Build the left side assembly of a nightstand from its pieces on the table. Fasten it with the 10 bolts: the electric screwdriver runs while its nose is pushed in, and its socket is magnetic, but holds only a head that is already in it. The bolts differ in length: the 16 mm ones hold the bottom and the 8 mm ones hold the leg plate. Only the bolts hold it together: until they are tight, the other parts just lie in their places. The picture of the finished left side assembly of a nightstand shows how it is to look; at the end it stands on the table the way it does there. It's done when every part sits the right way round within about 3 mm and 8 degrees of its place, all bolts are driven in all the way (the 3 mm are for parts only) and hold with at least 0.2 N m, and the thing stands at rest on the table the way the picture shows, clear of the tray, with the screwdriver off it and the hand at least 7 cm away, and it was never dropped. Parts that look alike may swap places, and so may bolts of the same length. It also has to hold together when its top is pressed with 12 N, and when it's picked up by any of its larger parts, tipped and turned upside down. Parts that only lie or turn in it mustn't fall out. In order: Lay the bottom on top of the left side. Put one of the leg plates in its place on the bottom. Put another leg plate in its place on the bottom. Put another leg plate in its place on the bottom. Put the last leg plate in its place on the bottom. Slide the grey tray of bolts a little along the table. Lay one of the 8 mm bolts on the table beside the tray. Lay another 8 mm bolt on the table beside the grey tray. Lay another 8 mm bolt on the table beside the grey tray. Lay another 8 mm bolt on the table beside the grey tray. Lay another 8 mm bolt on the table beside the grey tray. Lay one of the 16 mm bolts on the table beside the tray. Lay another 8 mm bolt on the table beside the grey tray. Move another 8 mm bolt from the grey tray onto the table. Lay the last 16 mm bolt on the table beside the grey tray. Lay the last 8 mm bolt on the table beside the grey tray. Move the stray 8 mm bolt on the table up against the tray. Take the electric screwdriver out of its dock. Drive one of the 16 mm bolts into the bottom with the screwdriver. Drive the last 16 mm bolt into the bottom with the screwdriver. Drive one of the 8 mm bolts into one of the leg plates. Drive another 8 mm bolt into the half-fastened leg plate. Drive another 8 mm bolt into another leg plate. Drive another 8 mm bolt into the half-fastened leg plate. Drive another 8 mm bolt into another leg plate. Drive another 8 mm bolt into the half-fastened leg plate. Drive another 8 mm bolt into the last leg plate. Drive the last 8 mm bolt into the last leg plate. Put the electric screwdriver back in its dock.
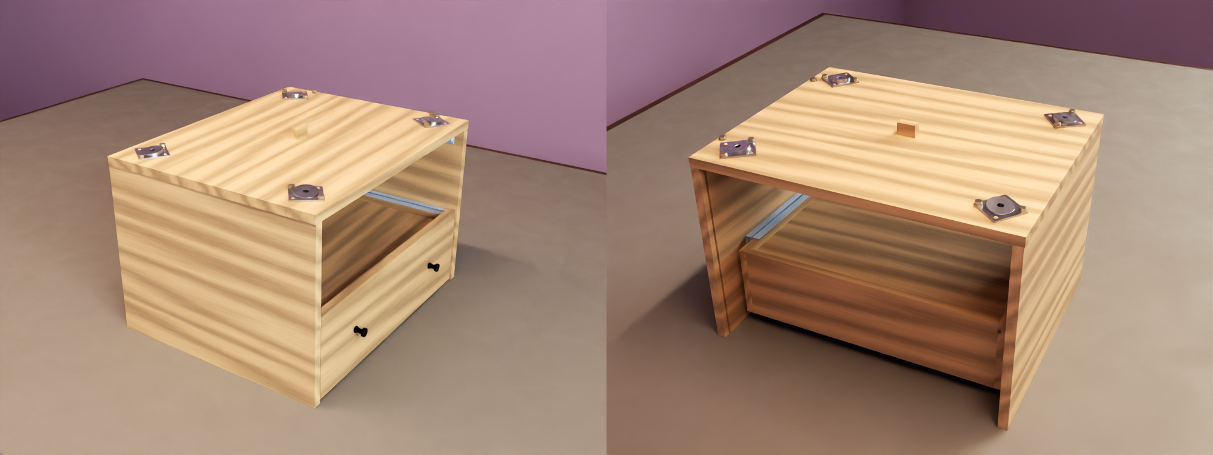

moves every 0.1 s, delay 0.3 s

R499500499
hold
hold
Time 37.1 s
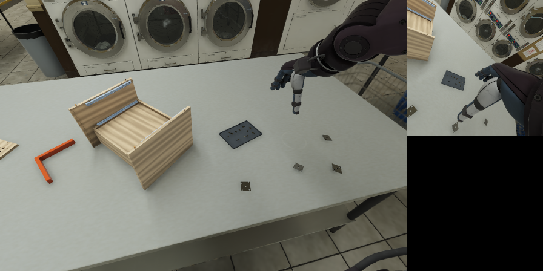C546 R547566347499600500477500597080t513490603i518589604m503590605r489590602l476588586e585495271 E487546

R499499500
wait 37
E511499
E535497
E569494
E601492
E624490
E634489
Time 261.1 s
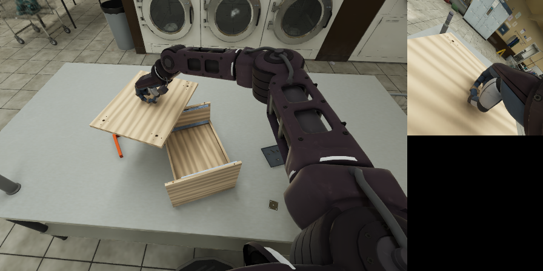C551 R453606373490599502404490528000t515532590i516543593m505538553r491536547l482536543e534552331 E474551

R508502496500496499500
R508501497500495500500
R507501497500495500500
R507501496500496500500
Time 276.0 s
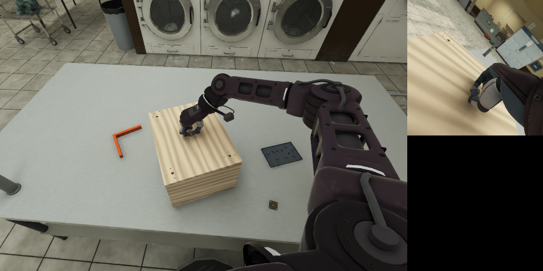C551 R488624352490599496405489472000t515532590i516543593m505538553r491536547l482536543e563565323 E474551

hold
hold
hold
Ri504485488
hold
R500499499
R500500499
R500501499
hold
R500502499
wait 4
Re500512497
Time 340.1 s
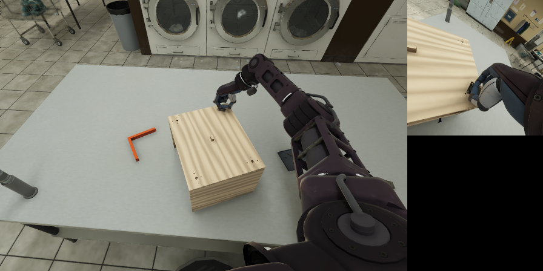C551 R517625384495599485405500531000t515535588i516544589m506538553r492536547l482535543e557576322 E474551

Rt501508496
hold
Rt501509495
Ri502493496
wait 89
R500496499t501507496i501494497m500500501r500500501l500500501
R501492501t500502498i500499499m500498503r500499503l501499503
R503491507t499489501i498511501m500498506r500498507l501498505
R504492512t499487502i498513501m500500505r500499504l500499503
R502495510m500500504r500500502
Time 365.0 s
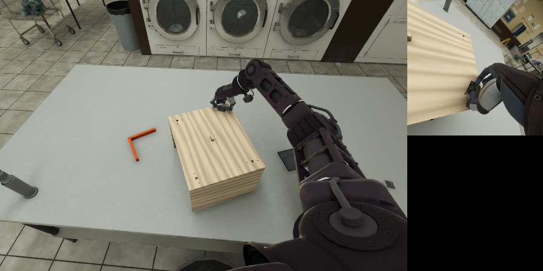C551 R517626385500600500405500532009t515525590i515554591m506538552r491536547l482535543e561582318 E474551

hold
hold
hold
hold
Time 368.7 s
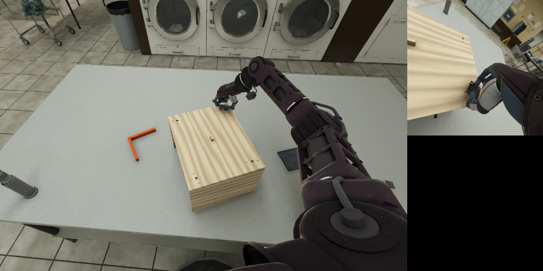C551 R518624384499600496406500533008t515525590i515554591m506538552r491536547l482535543e562580319 E474551

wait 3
R499500499t500508497i501492497
Rt500506497i501494497
R500501499t500505498i501495498
R499501499t500504498i501496498
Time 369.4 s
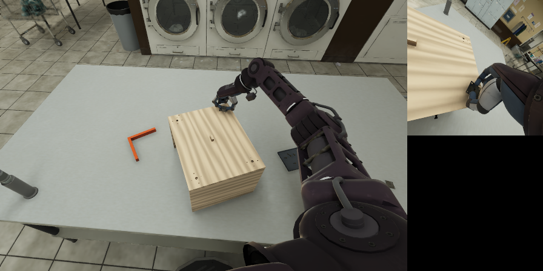C551 R518625384498600496405500533008t515525590i515554591m506538552r491536547l482535543e562580318 E474551

R499501499t500503498m500500501
R499501498i500497499r500500501l500499501
R499501498t500503499m500499502r500499501
R500501498m500499502r500499502
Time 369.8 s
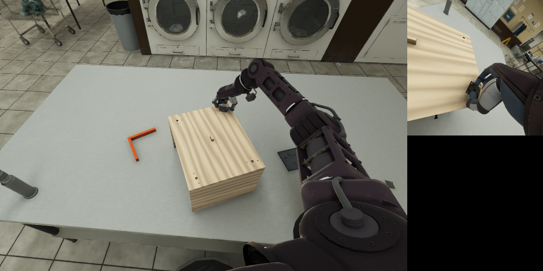C551 R518626384498600496405500533008t514525590i515554591m506538552r491536547l482535543e562581318 E474551

R500502499l501500501
R500499499t500502499m500500502
Ri500498499r500500501l501499501
hold
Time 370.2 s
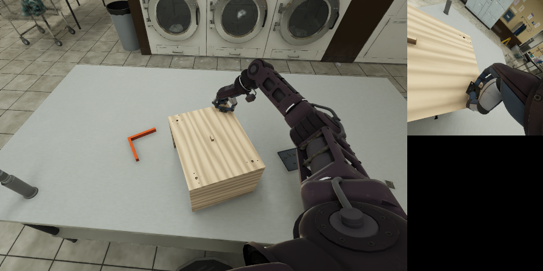C551 R518626384498600496405500533008t514524590i515554591m506537555r492535549l482534544e562581318 E474551

R499499499l500500501
hold
Rt501503499
hold
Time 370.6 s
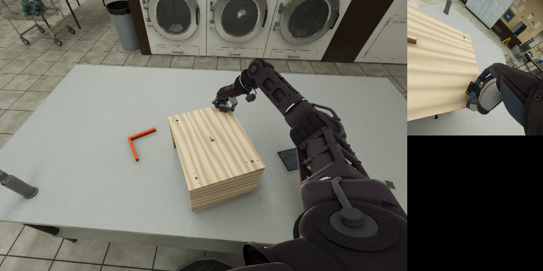C551 R518626384498600496405500533008t514524590i515554591m506537556r492535550l482534545e562581318 E474551

hold
Rm500500501r500500501
hold
hold
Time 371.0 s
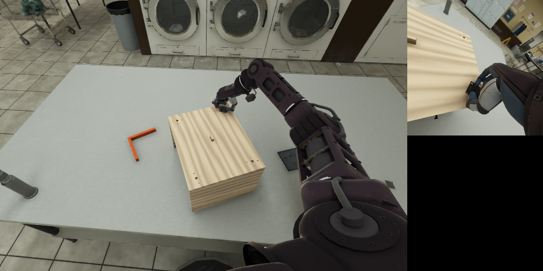C551 R518626384499600496405500533008t515524590i515554591m506537556r492535550l482534545e562581318 E474551

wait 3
R499499499500501499500
R499499499500502499500
R499500498500502500500
hold
hold
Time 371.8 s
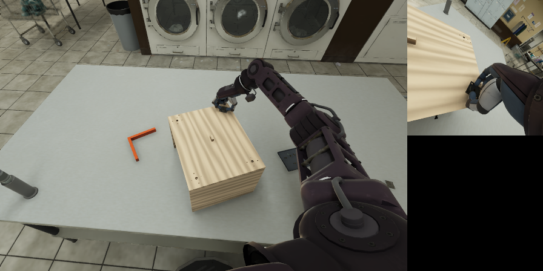C551 R518626384499600496406500533008t515524590i515554591m506537557r492535551l482534545e562581318 E474551

hold
hold
hold
hold
hold
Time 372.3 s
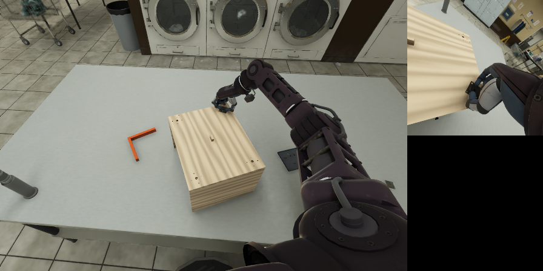C551 R518626384499600496406500535008t515524590i515554591m506537557r492535551l482534545e562581318 E474551

hold
hold
Rt499502500i500498500
R499500499t500501500i500499500
Rt500499500i500501500
Rt500498500i500502500
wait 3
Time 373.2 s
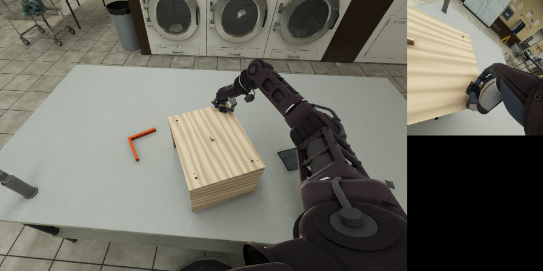C551 R518626384499600496406500535009t515524590i515555591m506537557r492535551l482534545e562581318 E474551

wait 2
Rt500499500
hold
R499498499
R500494499
R500491500m500500501r500500501l500500501
R501490503m500500503r500500502l500499502
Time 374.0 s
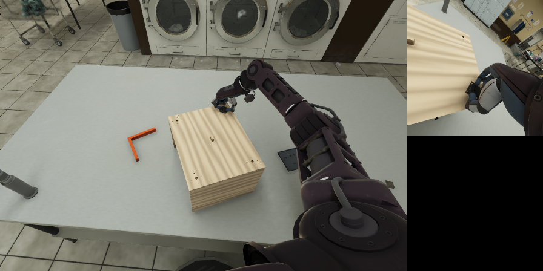C551 R518627384499600496406500535011t514522590i515556591m506537557r492535551l482534545e562581318 E474551

R502491507m500499504l500499502
R503491511i500501500r500500502l500499502
R503492510m500500502l500499502
R502495505l500500501
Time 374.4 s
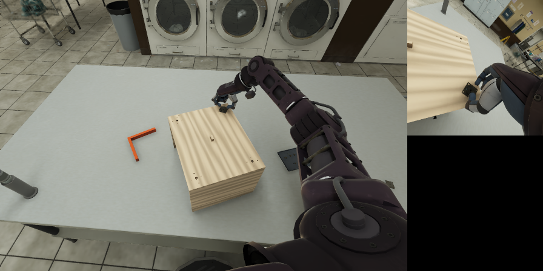C551 R518623386499600496406500535012t514522590i515556591m506537559r492535552l482534547e562580319 E474551

Rr500500501l500500501
Rl500500501
Rr500499502
Rm500500501
